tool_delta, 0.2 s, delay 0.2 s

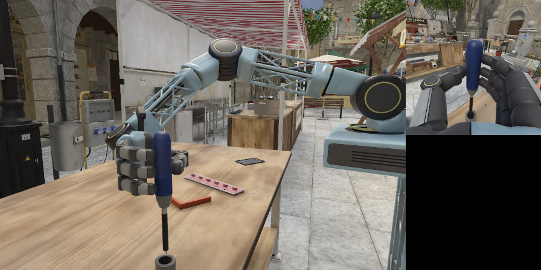R -75 139 469, 47 0 -88, -88 0 -47, 25, tips 0 -25 175, 30 24 178, 0 23 177, -30 23 177. Base. Camera 1177, 0 16 99, 100 0 0

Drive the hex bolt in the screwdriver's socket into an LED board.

R502491492499500500485t500523490i500485495m500487496r500487496 B500500500
